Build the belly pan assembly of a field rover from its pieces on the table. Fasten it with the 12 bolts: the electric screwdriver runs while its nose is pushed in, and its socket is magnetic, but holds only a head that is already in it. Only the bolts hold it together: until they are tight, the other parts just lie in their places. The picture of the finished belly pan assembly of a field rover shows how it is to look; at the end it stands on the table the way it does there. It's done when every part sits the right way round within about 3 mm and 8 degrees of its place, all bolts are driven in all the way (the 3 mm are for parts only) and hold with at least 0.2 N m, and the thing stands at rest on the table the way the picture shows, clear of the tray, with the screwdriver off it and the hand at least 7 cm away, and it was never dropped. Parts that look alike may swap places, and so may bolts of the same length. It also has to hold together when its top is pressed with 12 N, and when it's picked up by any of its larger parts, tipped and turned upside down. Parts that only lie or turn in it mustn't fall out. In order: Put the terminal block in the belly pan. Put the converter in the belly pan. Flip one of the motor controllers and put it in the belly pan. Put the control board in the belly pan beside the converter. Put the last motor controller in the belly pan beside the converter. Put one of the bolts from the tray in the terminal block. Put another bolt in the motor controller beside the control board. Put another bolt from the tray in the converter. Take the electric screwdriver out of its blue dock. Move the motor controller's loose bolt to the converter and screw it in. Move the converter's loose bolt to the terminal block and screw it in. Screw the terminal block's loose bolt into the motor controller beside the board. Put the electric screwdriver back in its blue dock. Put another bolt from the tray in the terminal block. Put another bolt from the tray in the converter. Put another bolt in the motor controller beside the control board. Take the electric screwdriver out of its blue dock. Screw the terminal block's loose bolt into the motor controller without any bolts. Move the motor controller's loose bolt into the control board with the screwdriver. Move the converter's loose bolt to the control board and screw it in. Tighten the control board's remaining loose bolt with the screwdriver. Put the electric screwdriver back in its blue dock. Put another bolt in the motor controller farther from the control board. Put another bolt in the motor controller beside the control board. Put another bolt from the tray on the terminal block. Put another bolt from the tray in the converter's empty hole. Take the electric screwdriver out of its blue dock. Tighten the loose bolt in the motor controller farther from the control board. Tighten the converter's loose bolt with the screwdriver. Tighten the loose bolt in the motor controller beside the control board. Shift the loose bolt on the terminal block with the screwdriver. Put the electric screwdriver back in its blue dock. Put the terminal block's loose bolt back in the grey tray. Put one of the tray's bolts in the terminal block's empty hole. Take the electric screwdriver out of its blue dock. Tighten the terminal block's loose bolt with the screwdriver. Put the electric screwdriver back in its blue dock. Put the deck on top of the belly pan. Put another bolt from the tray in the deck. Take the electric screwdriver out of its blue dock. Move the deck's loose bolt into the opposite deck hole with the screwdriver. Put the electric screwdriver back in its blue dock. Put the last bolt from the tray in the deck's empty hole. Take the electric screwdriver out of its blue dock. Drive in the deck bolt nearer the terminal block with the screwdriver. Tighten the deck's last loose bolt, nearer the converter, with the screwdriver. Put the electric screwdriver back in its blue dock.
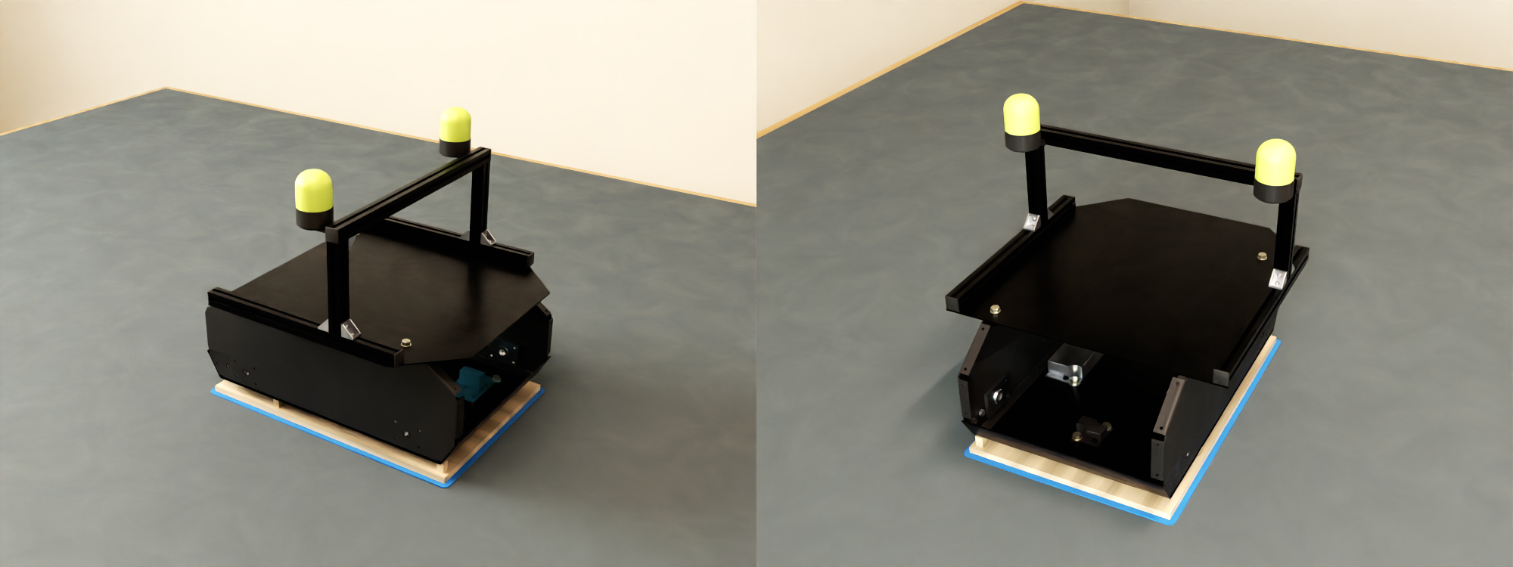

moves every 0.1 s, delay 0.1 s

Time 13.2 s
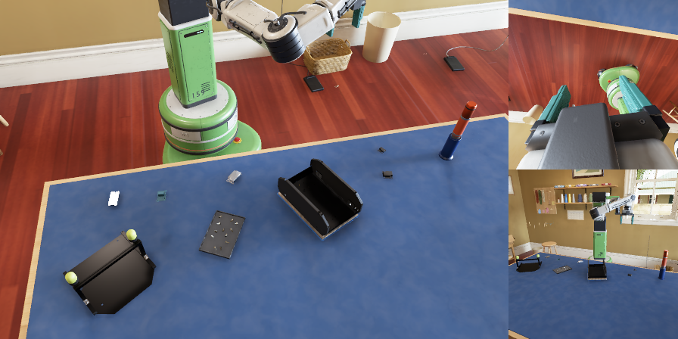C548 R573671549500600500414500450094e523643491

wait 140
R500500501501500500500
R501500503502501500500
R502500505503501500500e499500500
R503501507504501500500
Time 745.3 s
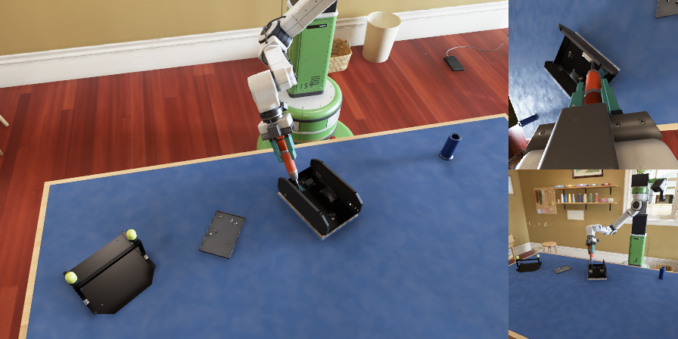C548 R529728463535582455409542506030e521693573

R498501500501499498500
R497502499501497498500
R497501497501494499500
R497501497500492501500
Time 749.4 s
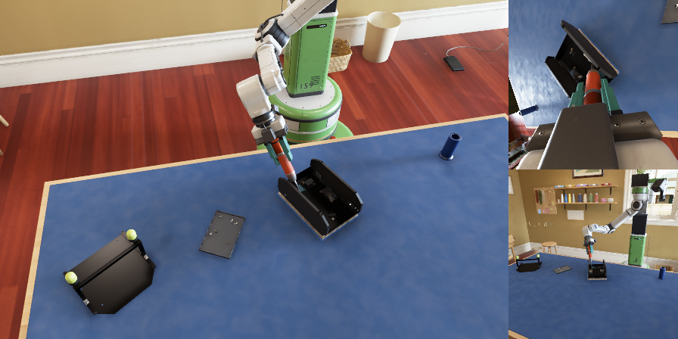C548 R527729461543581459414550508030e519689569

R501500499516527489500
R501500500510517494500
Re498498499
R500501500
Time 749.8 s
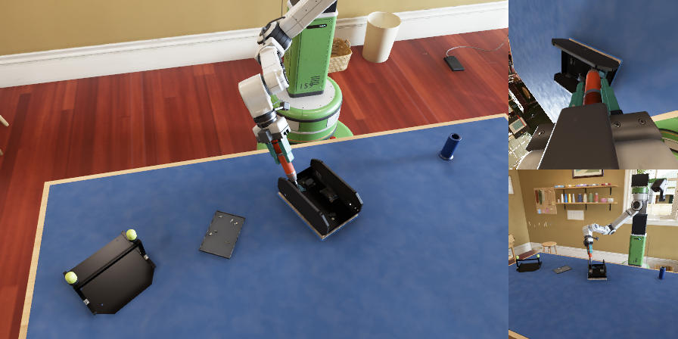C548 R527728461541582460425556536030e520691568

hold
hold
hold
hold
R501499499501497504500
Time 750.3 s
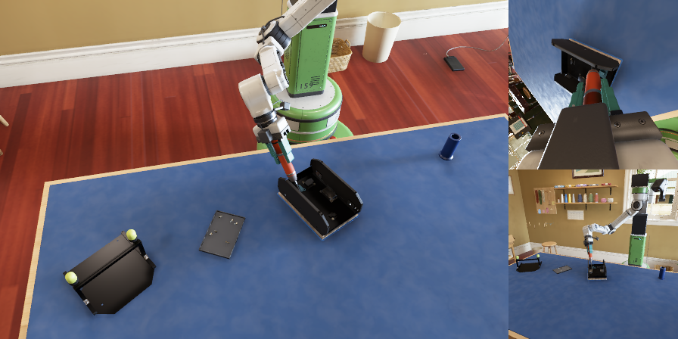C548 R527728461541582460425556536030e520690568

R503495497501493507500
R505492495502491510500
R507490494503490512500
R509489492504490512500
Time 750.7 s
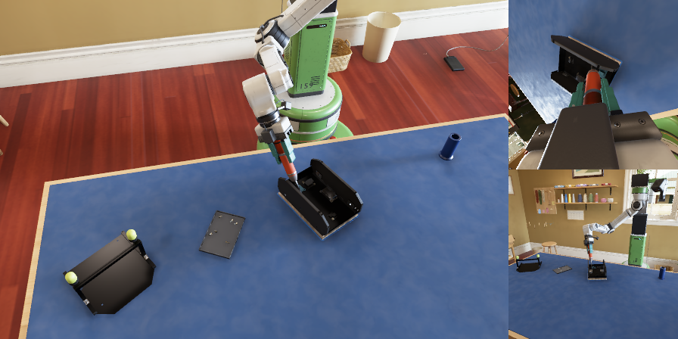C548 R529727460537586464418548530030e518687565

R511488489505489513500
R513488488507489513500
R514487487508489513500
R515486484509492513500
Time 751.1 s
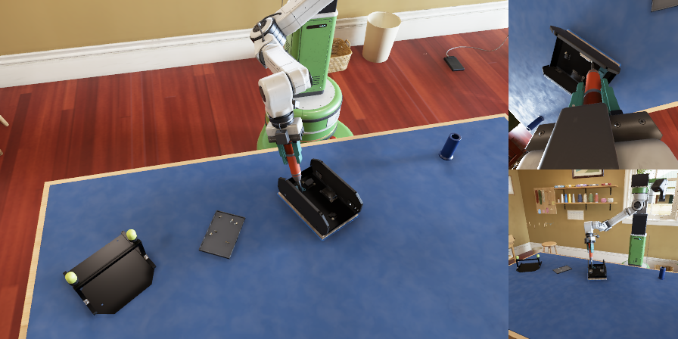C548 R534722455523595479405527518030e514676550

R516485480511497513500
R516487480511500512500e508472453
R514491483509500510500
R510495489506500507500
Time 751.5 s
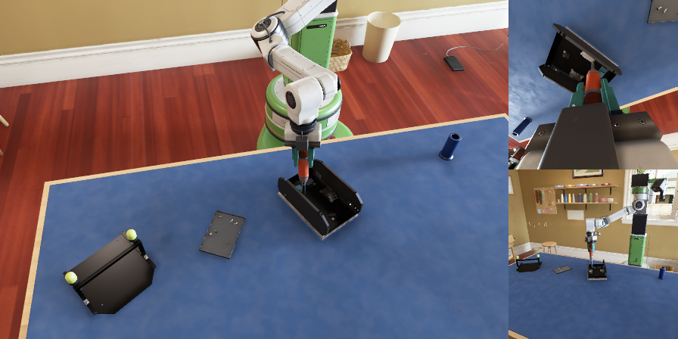C548 R540717447505600495401506516030e517665531

R506497494504500504500
R502498497502500502500
hold
hold
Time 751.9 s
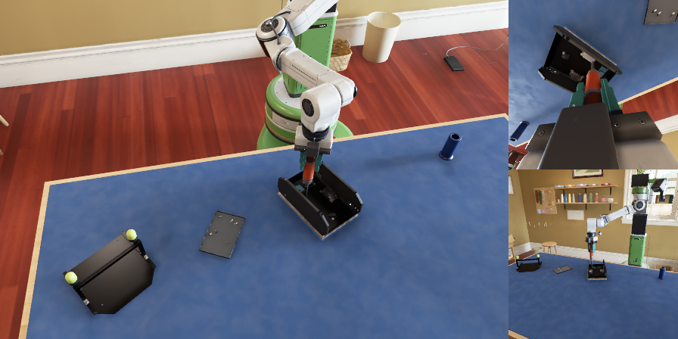C548 R543716444500600500401500516030e519663526

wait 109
R500497501
R499495501
R499495501
hold
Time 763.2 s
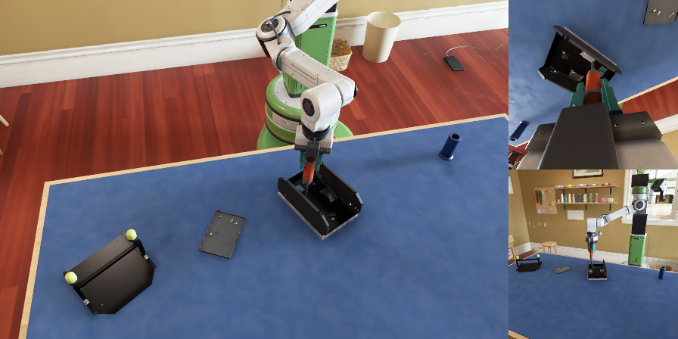C548 R543715444500600500401500516030e519663527

hold
hold
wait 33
R496501503499500499500
R488506508497500498500
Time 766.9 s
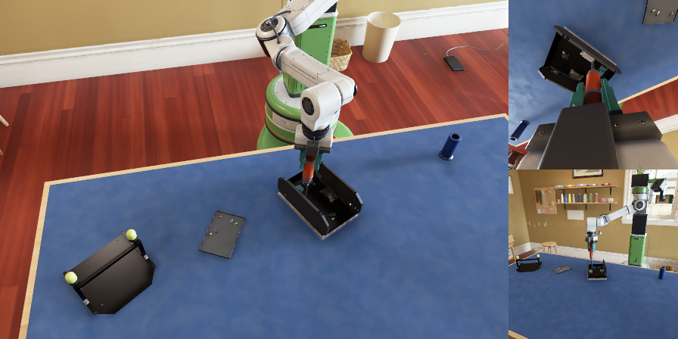C548 R542715444500600500401500515030e519663527

R487510509
R494512504500500501500
R502511498502500502500
R503509497502500502500
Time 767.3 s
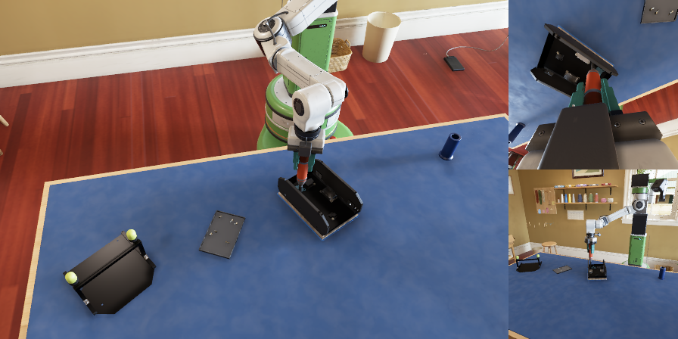C548 R539720447500600499401501516030e517666531

R502506498
R500504499
R500501500
R500500501
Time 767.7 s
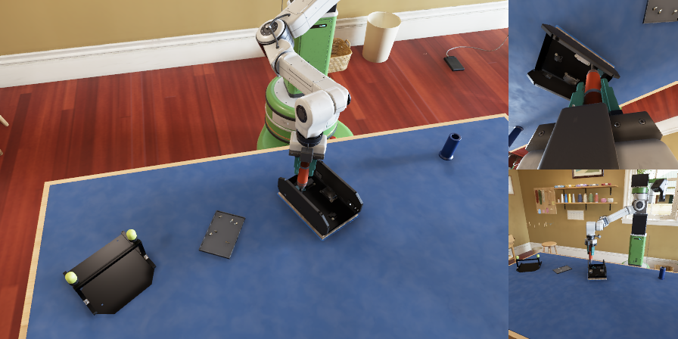C548 R539723446499600500401499516030e519667529

hold
hold
R500500500501500500500
hold
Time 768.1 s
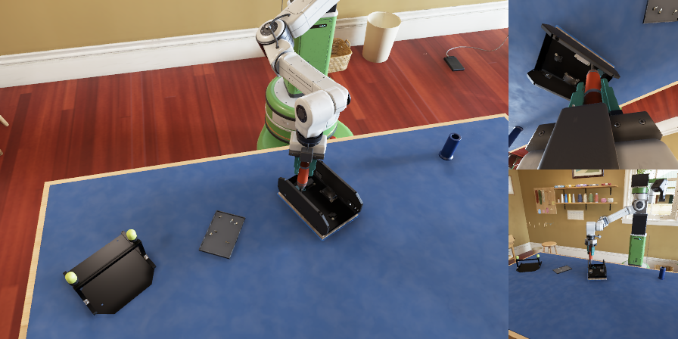C548 R539723446499600500401499516030e519667530

hold
hold
hold
hold
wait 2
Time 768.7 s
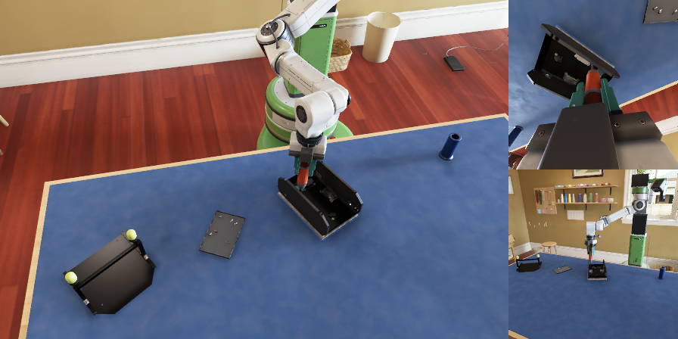C548 R539723446499600500401499516030e519667529

hold
hold
hold
hold
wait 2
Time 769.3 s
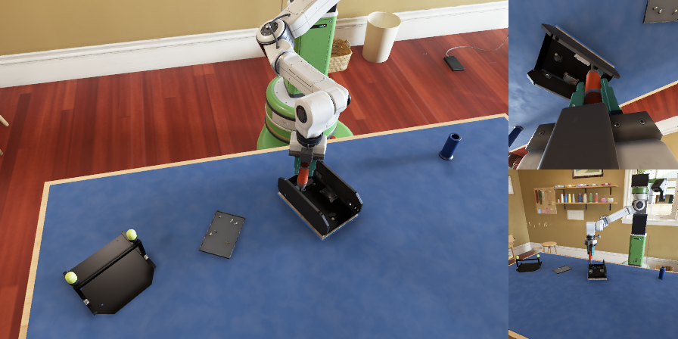C548 R539723446499600500401499516030e519667529

hold
R500498501500500500500
R499495502499500499500
R501492502e496496503
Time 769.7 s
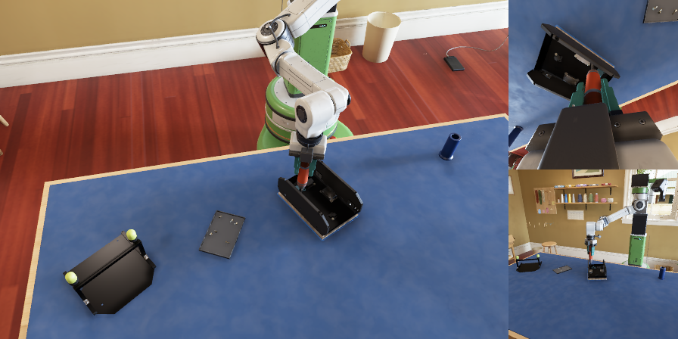C548 R539723446499600500401499516030e519667530

R509489499500500500500
R514490496501500501500
R510496497
R503501500
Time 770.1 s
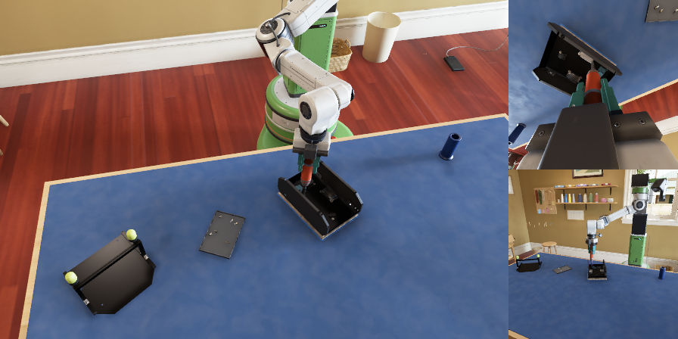C548 R543720446499600500401499516030e519666528

R500503501
R500502500
hold
R499500500
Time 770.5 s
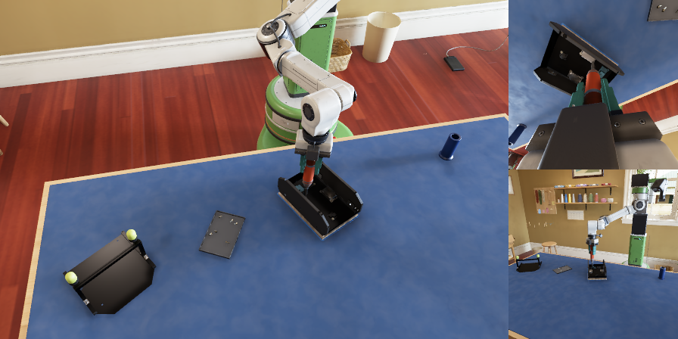C548 R543721446499600500401499516030e520666528

hold
R500500500
hold
R500500500
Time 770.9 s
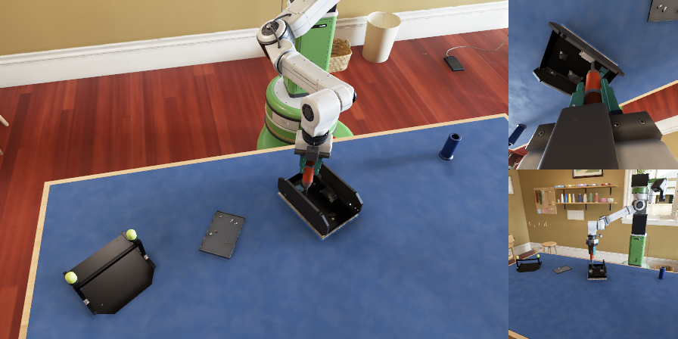C548 R543721446499600500401499516030e520667528

hold
hold
hold
hold
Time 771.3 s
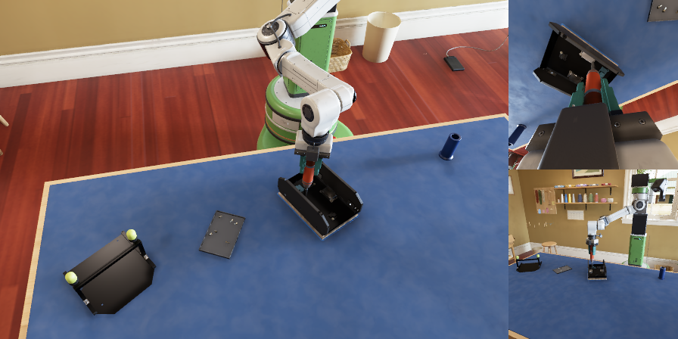C548 R543721445499600500401499516030e520667528

hold
hold
hold
hold
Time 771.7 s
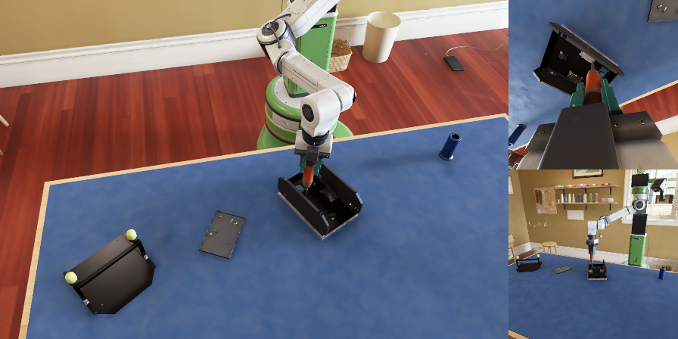C548 R543721446499600500401499516030e520667528

hold
R500498501
hold
R500498500
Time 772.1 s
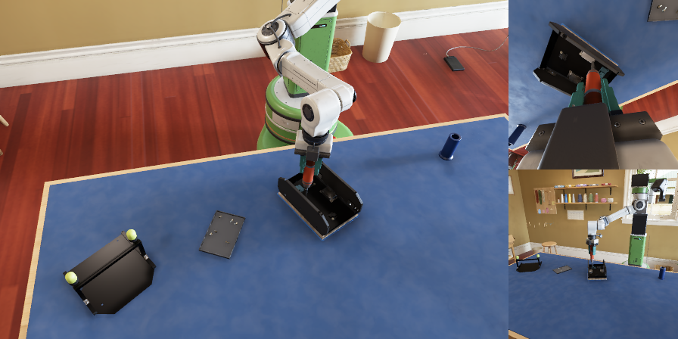C548 R543721446499600500401499516030e520667528

R500499499
hold
R500500500
hold
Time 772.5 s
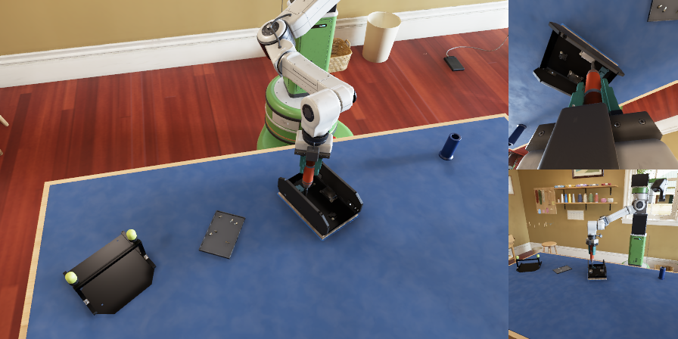C548 R543721445499600500401499516030e520667528

hold
R500501500
hold
hold
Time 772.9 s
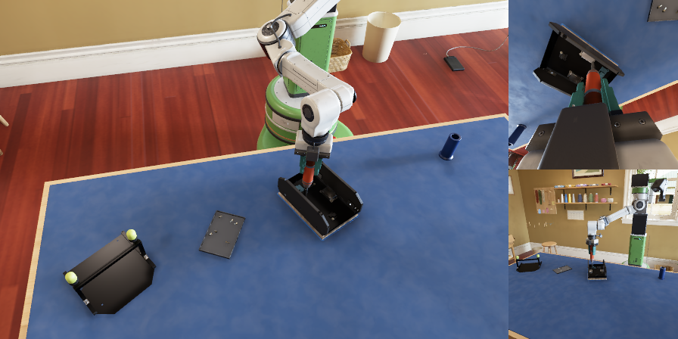C548 R543721445499600500401499516030e520667528

hold
hold
hold
hold
R501500501
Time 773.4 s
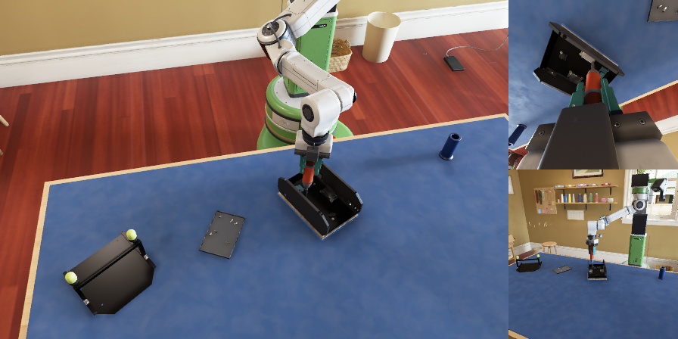C548 R543721445499600500401499516030e520667528

hold
R501499500
R500498500
hold
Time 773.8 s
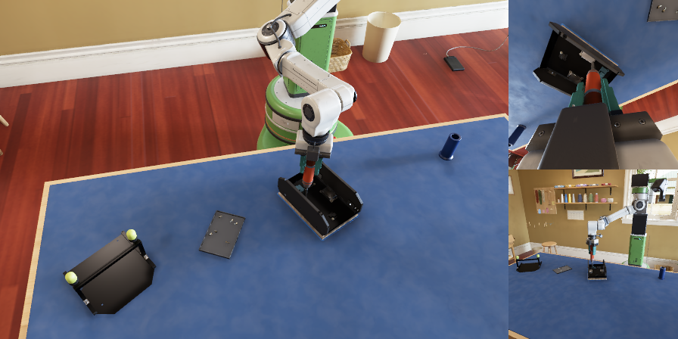C548 R543721446499600500401499516030e520667528

hold
R500499500
R500500500
hold
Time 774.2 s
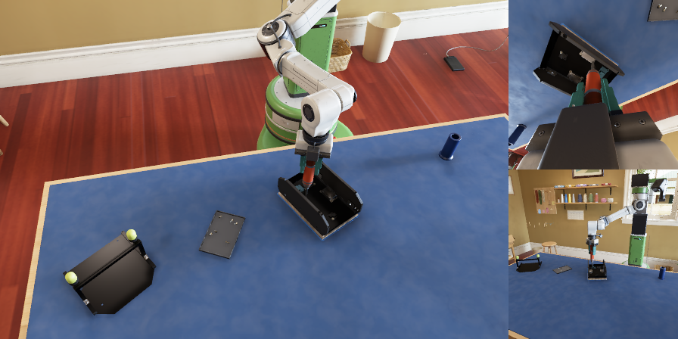C548 R543721446499600500401499516030e520667528

R499500500
hold
hold
hold
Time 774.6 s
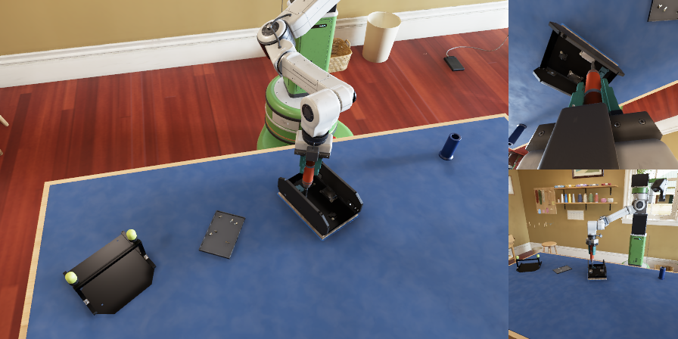C548 R543721446500600500401500516030e520667528

hold
hold
hold
hold
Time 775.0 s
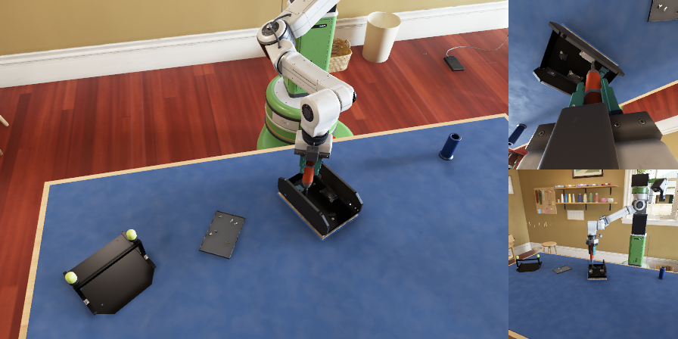C548 R543721446500600500401500516030e520667528

hold
hold
R501499501
R501498501
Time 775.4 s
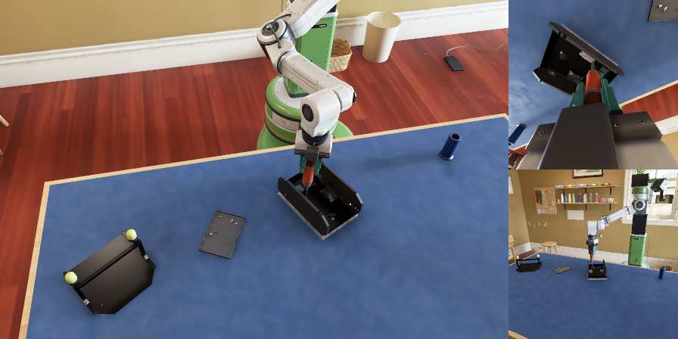C548 R543721446499600500401499516030e520667528

R500497500
R499498499
hold
R500500499
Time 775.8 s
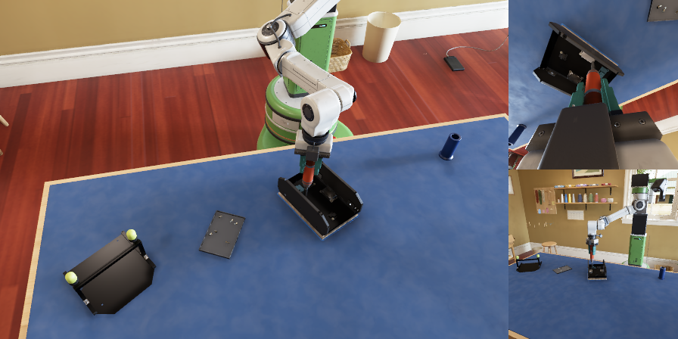C548 R543721445499600500401499516030e520667528

R500500500
R500500500
R500501500
hold
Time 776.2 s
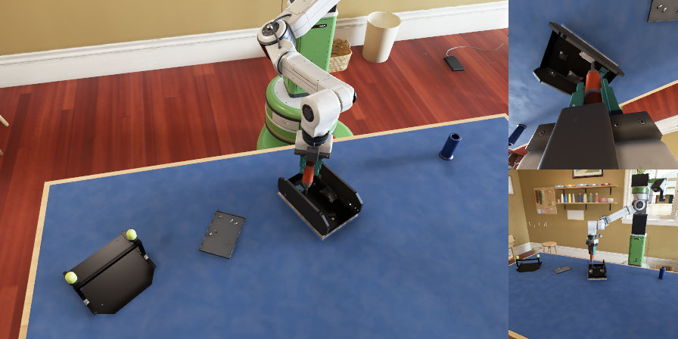C548 R543721445499600500401499516030e520667528

hold
hold
hold
hold
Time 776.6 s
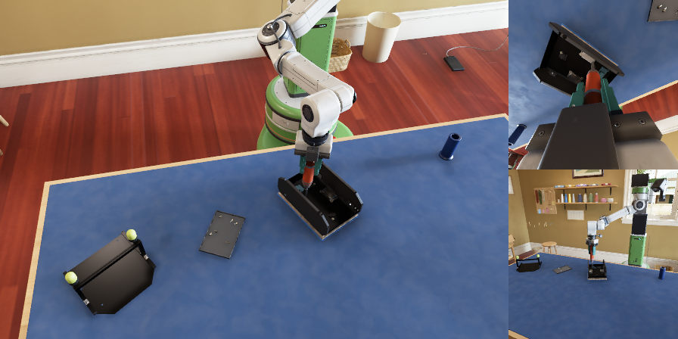C548 R543721445499600501401499516030e520667528

hold
hold
hold
R501500501
R501499501
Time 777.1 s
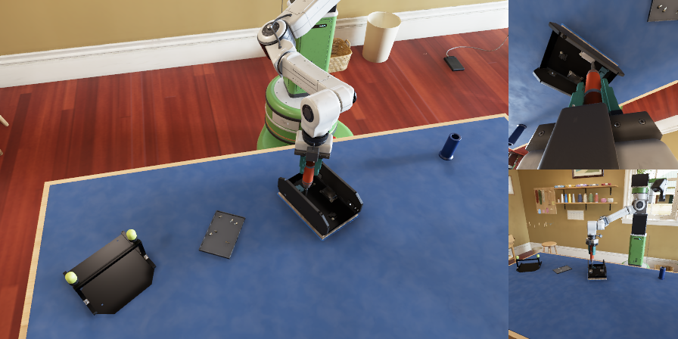C548 R543721445499600501401499516030e520667528

hold
R500498500
R500499500
hold
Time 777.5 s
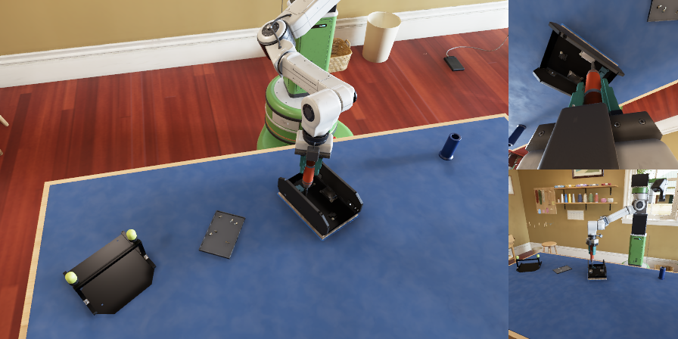C548 R543721446499600500401499516030e520667528

R500500500
hold
R500500500
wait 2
R500501500
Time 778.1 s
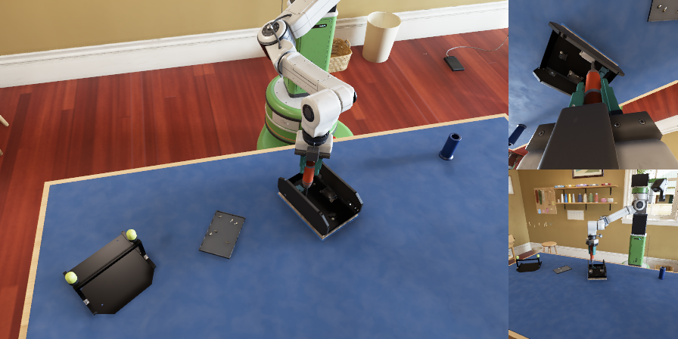C548 R543721446499600500401499516030e520667528

hold
hold
hold
hold
R500500500500495500500e498496500
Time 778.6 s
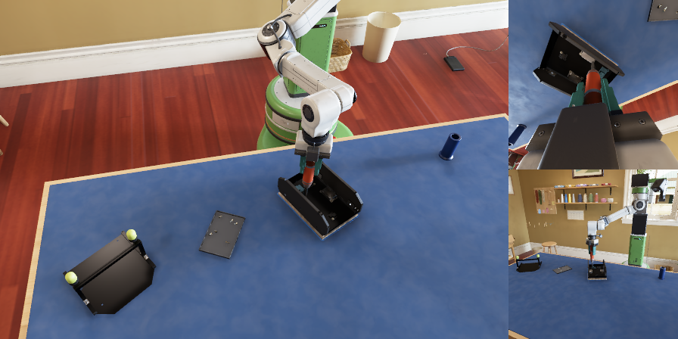C548 R543721446499600500401499516030e520667528

R500500499500482500500
R500500499500471500500
R501500500499469500500
R502499501499472500500e495491500
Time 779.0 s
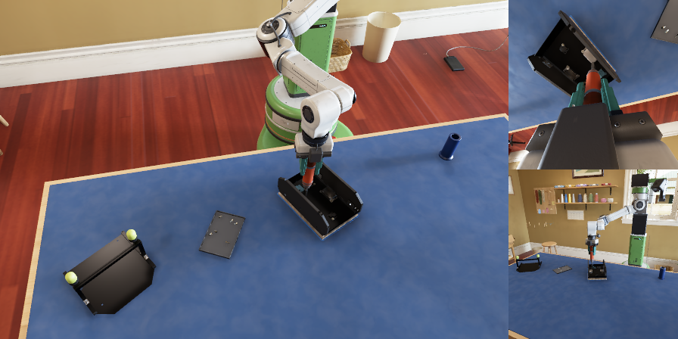C548 R543722445499600500402499481030e519664528

R501499501500474500500
R501499501500475499500
R499499501500479499500
R499500501500489499500
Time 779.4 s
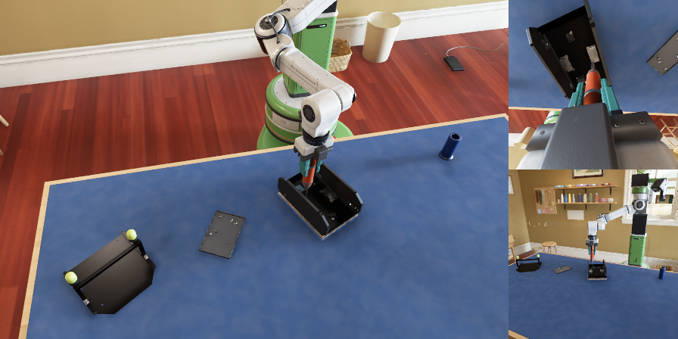C548 R543722446499600500413499450030e517662528

R499500500500509500500
R500500500500528500500e503505499
R500500500500538500500
R501500500500536500500
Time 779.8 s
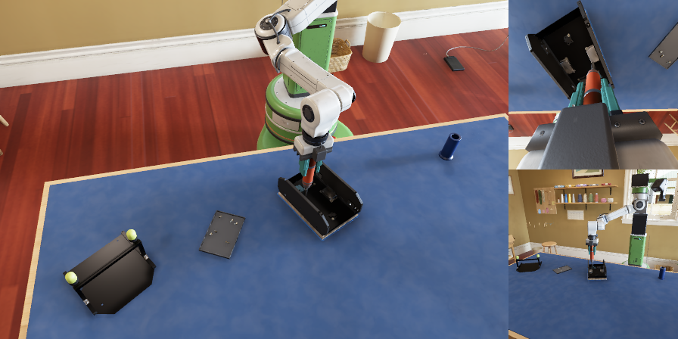C548 R543722446499600500405499469030e518662528

R501500500500521500500
hold
R500500500500501499500
hold
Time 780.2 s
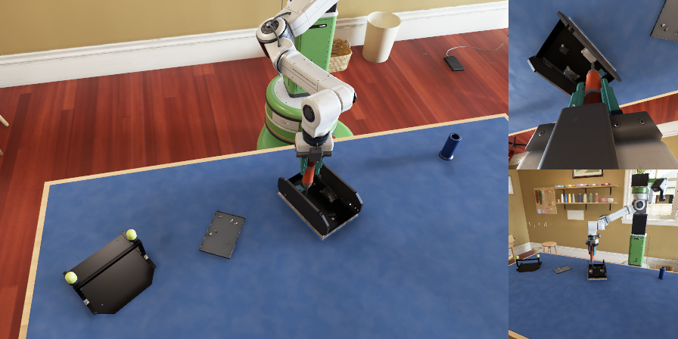C548 R543722446499600500400499495030e519665528

hold
hold
R500500501500501500500
R500499501499510499500
R499498501499520499500e500504502
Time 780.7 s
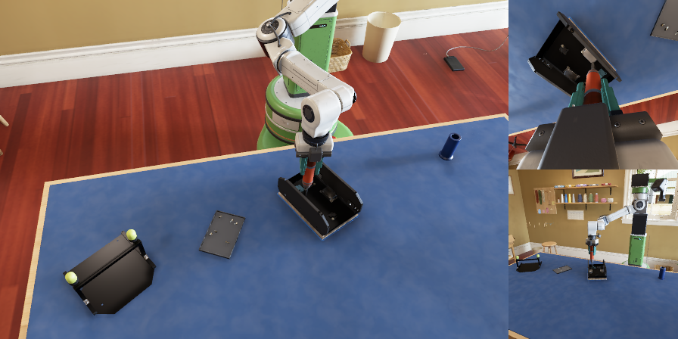C548 R543722446499600500400499497030e519666528

R499497500500517499500
R499496500
R500495500
R500494500
